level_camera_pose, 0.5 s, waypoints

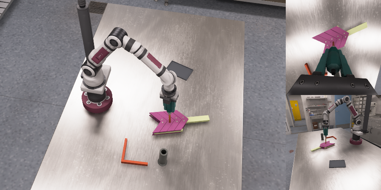R 147 1353 927, 9 100 2, 92 -8 -38, 30. Camera 1514, 1 80 60, 100 -1 0
R537838482509600502592492462030

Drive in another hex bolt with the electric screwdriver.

R530839481527596504589476461000
